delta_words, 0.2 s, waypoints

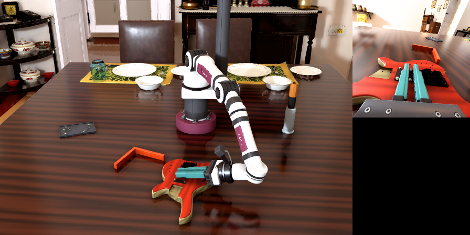R 8 668 1006, -91 23 33, 33 -5 94, 10. Camera 1467, 0 42 91, 100 1 0

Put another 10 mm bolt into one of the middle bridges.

R left 2 up 9
